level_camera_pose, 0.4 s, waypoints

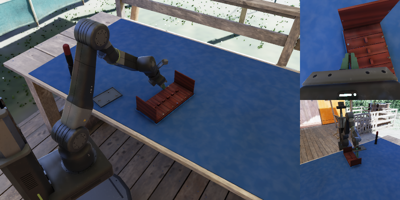R 58 914 1089, 38 88 28, 61 -2 -79, 6. Base. Camera 958, -1 68 73, 100 2 0
R514728522538588528561498421006 B500500500

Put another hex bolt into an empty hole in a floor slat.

R514731522538588528561498421000
